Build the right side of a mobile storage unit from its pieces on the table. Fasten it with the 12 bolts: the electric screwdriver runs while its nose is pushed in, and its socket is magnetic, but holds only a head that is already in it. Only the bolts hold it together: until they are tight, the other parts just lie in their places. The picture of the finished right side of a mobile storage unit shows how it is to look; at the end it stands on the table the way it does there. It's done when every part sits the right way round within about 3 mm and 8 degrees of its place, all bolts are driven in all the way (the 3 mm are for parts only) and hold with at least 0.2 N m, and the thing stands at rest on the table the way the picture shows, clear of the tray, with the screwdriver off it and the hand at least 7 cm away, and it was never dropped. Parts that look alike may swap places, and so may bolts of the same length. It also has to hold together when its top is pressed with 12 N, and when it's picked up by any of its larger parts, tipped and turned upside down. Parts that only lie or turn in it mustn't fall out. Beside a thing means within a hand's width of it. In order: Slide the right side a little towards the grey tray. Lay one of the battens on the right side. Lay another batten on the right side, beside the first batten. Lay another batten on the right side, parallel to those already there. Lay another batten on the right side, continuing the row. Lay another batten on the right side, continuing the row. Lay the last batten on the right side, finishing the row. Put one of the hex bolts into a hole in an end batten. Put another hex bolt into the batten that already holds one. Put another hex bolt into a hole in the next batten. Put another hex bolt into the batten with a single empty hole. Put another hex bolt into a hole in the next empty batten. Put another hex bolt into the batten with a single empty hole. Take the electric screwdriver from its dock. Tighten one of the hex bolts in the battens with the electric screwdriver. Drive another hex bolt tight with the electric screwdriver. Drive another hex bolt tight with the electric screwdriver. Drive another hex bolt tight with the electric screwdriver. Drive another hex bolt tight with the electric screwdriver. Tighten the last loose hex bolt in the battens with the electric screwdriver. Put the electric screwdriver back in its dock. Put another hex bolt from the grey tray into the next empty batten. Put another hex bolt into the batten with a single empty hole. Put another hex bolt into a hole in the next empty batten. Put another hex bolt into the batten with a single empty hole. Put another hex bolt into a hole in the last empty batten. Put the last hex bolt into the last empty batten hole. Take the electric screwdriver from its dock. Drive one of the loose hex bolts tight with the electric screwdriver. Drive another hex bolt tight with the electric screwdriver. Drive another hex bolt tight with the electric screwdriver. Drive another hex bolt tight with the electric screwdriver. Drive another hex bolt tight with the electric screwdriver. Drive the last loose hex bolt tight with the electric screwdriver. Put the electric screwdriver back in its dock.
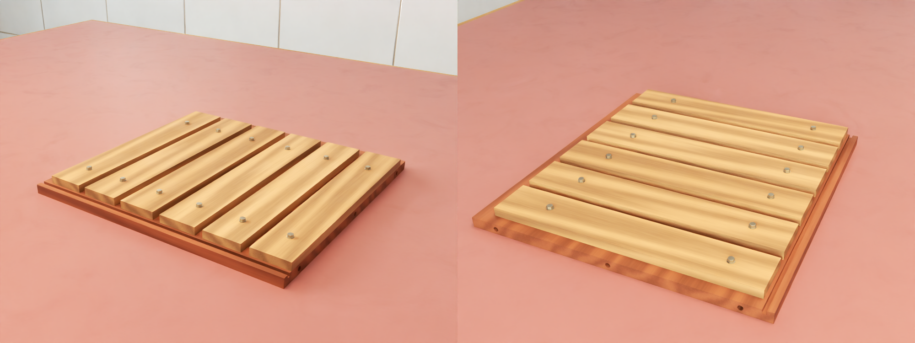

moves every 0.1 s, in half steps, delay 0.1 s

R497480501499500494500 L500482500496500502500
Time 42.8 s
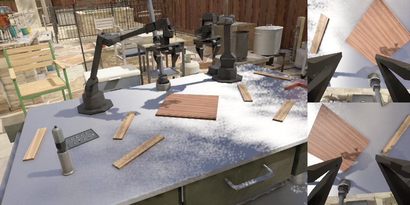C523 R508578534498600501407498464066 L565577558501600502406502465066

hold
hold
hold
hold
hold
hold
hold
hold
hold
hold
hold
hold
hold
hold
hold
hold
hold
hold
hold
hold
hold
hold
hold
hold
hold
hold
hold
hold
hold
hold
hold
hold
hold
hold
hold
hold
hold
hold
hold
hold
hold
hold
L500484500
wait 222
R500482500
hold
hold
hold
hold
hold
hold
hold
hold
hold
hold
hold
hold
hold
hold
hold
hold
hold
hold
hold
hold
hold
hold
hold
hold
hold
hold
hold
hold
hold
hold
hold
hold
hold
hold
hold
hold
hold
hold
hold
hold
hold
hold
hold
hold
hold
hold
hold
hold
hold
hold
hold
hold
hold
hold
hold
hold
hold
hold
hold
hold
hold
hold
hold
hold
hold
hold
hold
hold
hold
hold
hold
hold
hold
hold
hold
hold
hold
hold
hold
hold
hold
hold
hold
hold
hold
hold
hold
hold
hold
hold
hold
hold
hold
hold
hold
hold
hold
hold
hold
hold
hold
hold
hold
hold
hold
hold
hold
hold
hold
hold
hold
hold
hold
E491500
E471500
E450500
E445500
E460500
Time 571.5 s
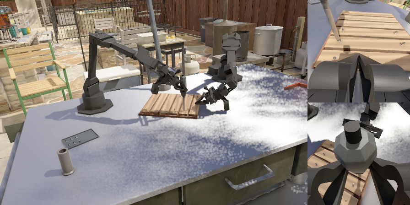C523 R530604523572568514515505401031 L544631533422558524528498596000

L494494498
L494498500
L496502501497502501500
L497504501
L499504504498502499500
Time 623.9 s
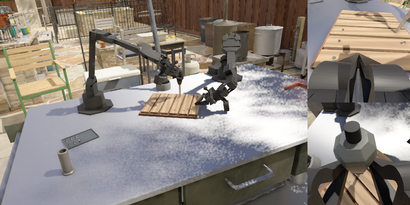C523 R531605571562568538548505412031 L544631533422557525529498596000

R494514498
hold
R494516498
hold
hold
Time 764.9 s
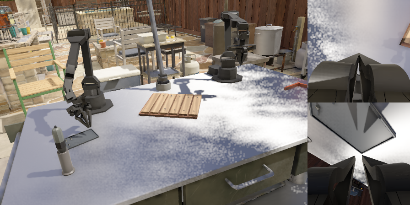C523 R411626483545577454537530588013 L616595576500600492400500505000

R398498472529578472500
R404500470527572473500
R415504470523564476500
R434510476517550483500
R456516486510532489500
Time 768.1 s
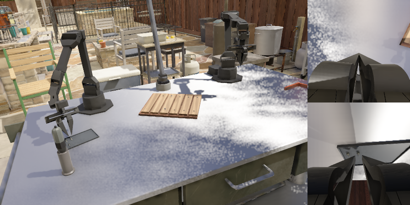C523 R390633478534580451586496551013 L616595576500600492400500505000

R502508484
R503510491497500501500
R504510495
R504508499
R503506499
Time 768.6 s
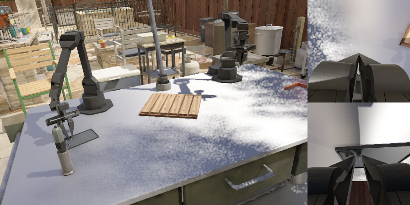C523 R390635477533580450586497552013 L616595576500600492400500505000

R503504499
hold
hold
hold
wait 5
R503498499500500500487
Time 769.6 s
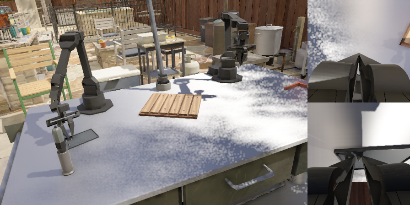C523 R390636477533580450586497552013 L616595576500600492400500505000

hold
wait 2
R499494497497500501500
R497484490495500502500
R497472486
R495460485
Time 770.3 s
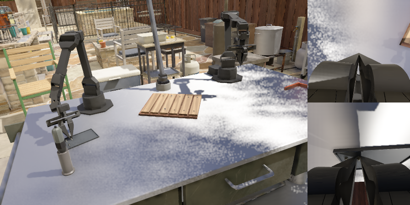C523 R390636477533580450586496552006 L616595576500600492400500505000

R495450485
R495444485
R495446485
R495452485
R495460485
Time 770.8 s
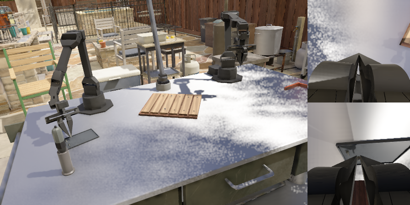C523 R390632477533580451586496551006 L616595576500600492400500505000

hold
R497474486490500503500
hold
hold
hold
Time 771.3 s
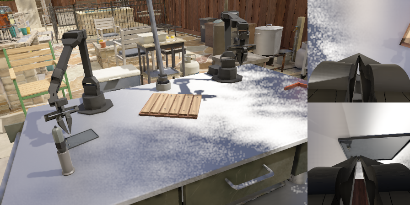C523 R390629477533580450586497552006 L616595576500600492400500505000

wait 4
R501482492494496504500
R506482494492492506500
R520482499488480510500
R541480504481464517500
R561480509477448524500
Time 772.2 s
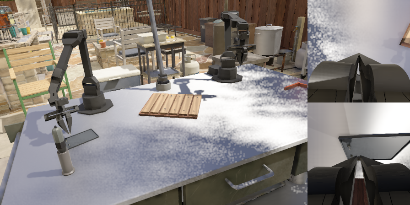C523 R391629477533580450584499555006 L616595576500600492400500505000

R576480512470436530500
R582478514465430532500
R585478518463426531500
R587476518461426531500
R588476521462426529500
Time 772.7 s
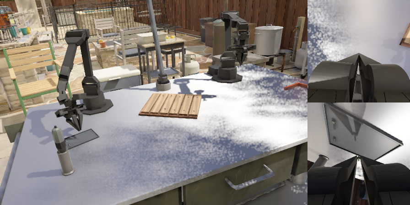C523 R403627479539578451556522580006 L616595576500600492400500505000

R590474522460426528500
R592476522460424528500
R591476524459424526500
R593478525457424525500
R592480529458426523500
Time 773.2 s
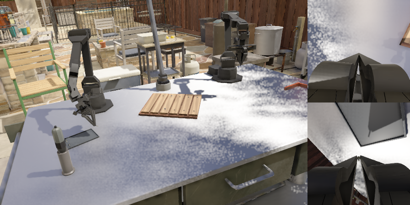C523 R421624484549575456496552585006 L616595576500600492400500505000

R593480531457426521500
R592480535457426521500
R590482541455424520500
R588482544453424517500
R586484550454424515500
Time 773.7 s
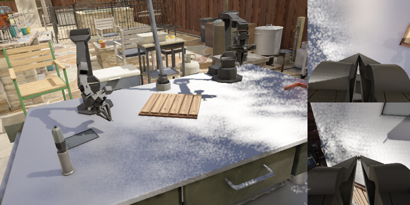C523 R439622491559572464448568552006 L616595576500600492400500505000

R585486554453426513500
R584486557453426513500
R584486557452426510500
R582484555450426510500
R580486554450426508500
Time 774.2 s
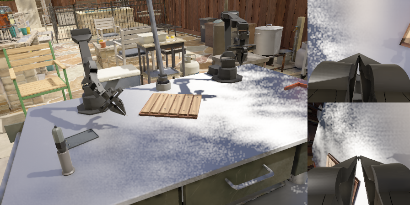C523 R456622502567570476427568495006 L616595576500600492400500505000

R580486554449426505500
R579488554450426503500
R579486552449426501500
R579486552447428500500
R579488554448428498500
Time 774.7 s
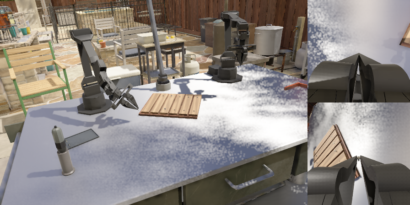C523 R470621514572568490442553438006 L616595576500600492400500505000

R576488555446428496500
R574488554445428493500
R571490551446432491500
R565494549450436491500
R558500540457448491500
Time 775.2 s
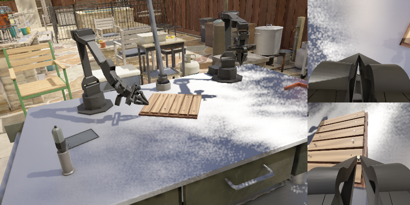C523 R483622526575566503484523404006 L616595576500600492400500505000

R546508527467462492500
R531514515479476494500
R519520507491488497500
R510516501
R509510499
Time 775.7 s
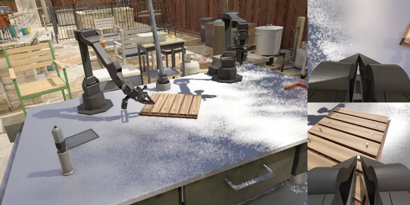C523 R489626532574566510511502401006 L616595576500600492400500505000

R506502500
hold
hold
hold
hold
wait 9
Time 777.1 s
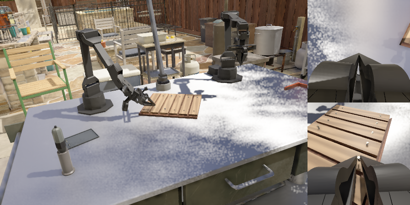C523 R490628532575566510511502401006 L616595576500600492400500505000

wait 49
R504496501
hold
R503500499
R503506499498500499500
R503508499
R503510499
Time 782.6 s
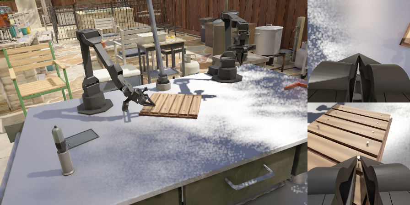C523 R490628532575566510511502401006 L616595576500600492400500505000

R502508501
hold
R504500499
R507496498499498497500
R510494495
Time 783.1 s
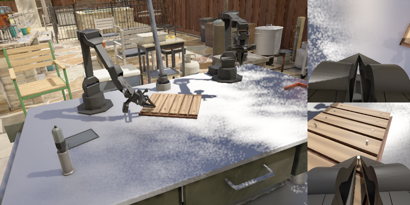C523 R490630532575566509511501401006 L616595576500600492400500505000

hold
R510496495499498497500
R510496495
R512494496
R513492494
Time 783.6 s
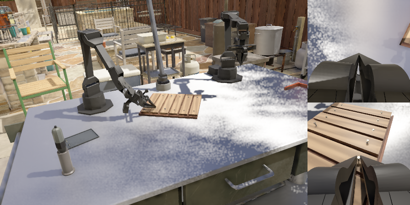C523 R490631532575566510511502401006 L616595576500600492400500505000

hold
hold
R513488494
hold
hold
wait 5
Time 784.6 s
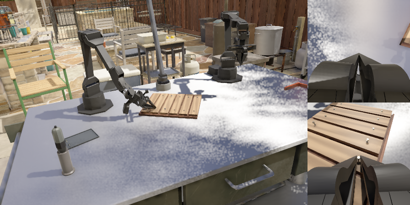C523 R491632532574566510511502401006 L616595576500600492400500505000

hold
hold
hold
hold
hold
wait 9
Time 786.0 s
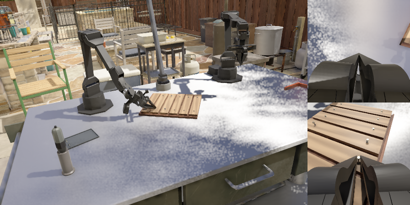C523 R491631532574566510511502401006 L616595576500600492400500505000

hold
hold
hold
hold
hold
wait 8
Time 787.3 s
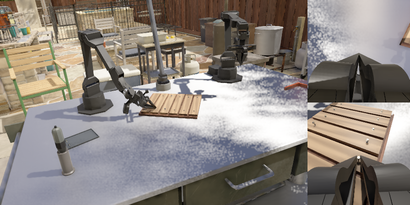C523 R491631532575566510511502401006 L616595576500600492400500505000

hold
hold
hold
hold
hold
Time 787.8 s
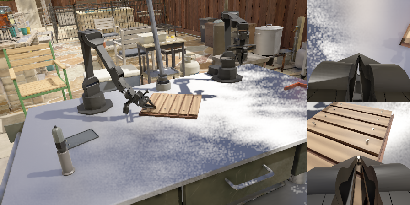C523 R491631532575566510511502401006 L616595576500600492400500505000

hold
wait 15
R510488495498500495515
R510488495498500495507
hold
hold
